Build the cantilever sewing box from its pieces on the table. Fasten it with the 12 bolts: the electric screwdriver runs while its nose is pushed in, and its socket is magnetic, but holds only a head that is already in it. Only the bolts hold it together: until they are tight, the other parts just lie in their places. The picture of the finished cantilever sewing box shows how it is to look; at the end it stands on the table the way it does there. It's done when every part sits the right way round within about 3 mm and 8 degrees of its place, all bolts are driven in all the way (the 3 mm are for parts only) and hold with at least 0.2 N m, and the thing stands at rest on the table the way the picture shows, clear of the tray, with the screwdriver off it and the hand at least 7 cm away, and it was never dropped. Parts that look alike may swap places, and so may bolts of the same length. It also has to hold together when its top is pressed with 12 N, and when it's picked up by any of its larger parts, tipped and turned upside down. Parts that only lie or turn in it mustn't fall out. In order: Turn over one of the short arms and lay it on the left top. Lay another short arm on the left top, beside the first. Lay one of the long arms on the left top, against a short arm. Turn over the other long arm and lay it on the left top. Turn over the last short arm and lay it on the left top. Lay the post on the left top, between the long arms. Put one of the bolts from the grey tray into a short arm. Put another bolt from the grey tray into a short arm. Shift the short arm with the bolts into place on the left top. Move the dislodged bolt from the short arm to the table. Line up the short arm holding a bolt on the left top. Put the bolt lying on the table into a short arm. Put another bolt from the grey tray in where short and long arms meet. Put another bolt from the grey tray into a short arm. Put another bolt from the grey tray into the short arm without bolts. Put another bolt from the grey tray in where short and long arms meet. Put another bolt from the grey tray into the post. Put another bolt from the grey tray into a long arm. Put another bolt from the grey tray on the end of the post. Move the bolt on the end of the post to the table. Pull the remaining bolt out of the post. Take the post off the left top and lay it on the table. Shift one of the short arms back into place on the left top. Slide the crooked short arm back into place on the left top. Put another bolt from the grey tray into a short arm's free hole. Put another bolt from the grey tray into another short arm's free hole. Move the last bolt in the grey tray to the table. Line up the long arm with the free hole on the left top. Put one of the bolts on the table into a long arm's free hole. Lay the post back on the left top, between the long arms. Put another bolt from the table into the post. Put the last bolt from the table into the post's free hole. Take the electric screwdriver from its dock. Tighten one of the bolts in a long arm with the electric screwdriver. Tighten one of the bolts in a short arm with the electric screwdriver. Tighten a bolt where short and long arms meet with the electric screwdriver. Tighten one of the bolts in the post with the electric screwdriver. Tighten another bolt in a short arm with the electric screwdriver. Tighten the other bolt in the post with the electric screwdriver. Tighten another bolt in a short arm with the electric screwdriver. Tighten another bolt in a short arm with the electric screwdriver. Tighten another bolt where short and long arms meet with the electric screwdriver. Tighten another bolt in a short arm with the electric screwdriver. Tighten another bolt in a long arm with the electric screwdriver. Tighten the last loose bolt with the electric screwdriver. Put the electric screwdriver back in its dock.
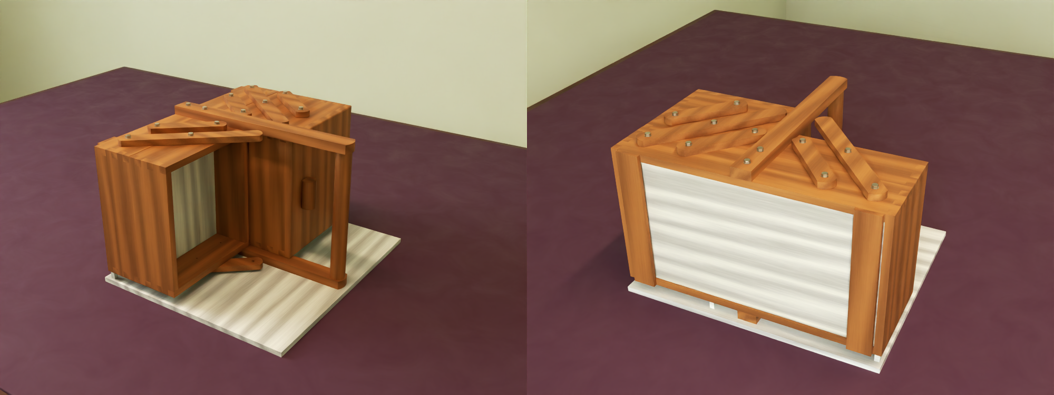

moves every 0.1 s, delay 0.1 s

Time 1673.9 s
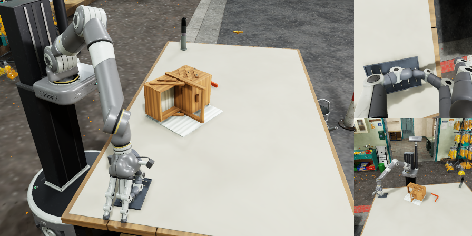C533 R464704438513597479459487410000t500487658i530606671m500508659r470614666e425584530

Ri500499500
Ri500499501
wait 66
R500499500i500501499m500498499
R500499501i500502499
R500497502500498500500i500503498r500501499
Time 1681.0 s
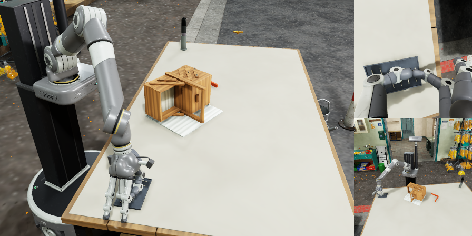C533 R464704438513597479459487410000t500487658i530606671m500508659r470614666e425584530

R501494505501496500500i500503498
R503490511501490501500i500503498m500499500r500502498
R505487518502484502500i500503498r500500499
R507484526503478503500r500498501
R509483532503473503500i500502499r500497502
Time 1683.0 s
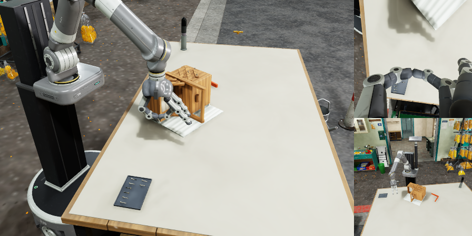C533 R485669511500600500600500503000t500487658i530613666m500508659r470616664e410557558

R510482539501470501500r500497502
R511482539500469501500
R512482540500469500500
R511483540500470501500
R509485540499470502500
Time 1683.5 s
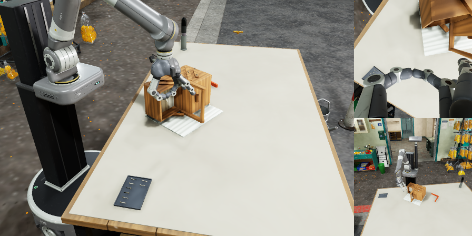C533 R491659533500600500580500560000t500487658i530613666m500508659r470613666e406552565

R510487540497469503500
R510488539496470504500
R510489539494471504500
R510491538493471503500
R511492539492470502500
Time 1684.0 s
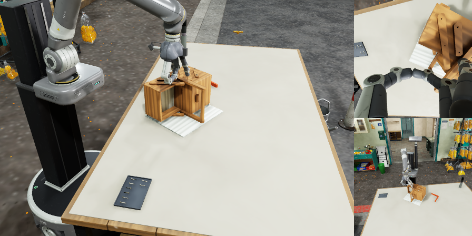C533 R496652555496599490533511594000t500487658i530613666m500508659r470613666e406551572

R510492539492470501500
R509492539491471500500
R508492538491471499500
R508493538492470498500
R509493538492470497500
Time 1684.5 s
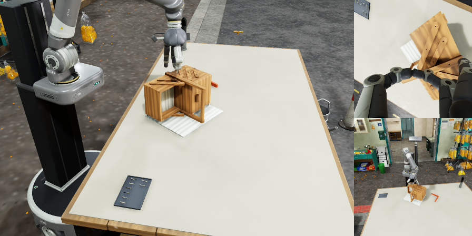C533 R501648576506596474476527593000t500487658i530613666m500508659r470613666e405549580

R508497537493472496500
R508501535494474496500
R506509527495478496500
R504517520497484496500
R502523512498490498500
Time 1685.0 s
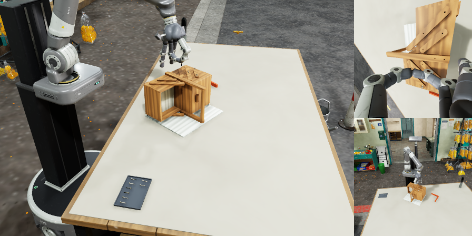C533 R506649593526591470438540567000t500487658i530613666m500508659r470613666e401548585

R500525505499495499500
R500521500
R500514499
R500507500
hold
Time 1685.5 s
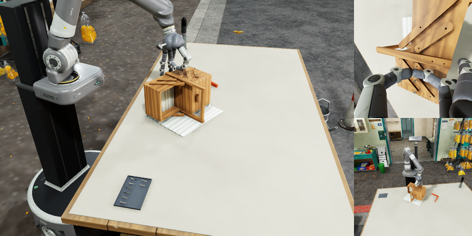C533 R506660595530591470434542562000t500487658i530613666m500508659r470613666e405549585

hold
hold
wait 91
R500501500
R499503500
R499505500500499500500
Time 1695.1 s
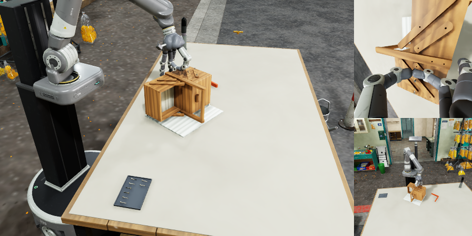C533 R506660595530591470434542562000t500487658i530613666m500508659r470613666e405549585

hold
R500501499
hold
hold
hold
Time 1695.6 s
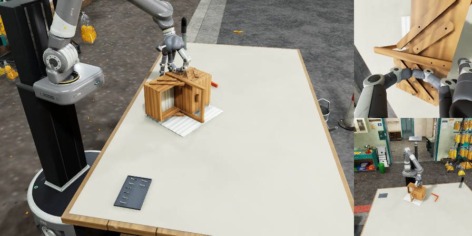C533 R506662595530591471434542562000t500487658i530613666m500508659r470613666e405549585

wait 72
R500502500
R500503500
R500503500
hold
hold
hold
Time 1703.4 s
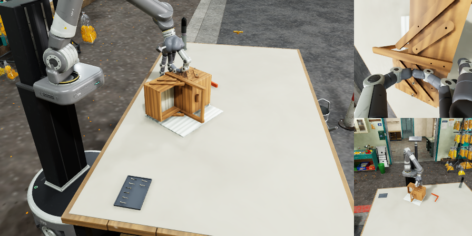C533 R506663595530591471434542562000t500487658i530613666m500508659r470613666e406550585

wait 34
Re498503500
R500501500
R499503500
hold
R500501500
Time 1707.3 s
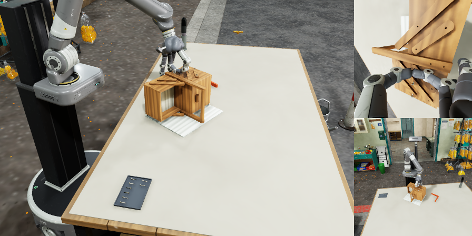C533 R506664595530591471434542562000t500487658i530613666m500508659r470613666e406551585

hold
Rt500502499
hold
hold
hold
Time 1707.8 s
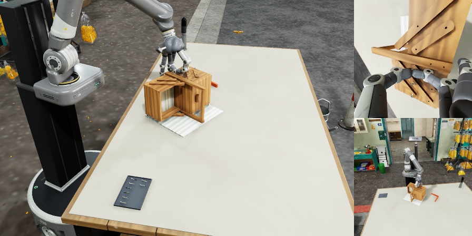C533 R506664595530591471434542562000t500487658i530613666m500508659r470613666e406551585

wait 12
Rt500501499
Rt500501500m500499500
Rt500499500m500501500
Rt500498500m500502500
Rt500497500m500503500
Rt500499500i500504497m500504500r500504497
Ri500507494r500508494
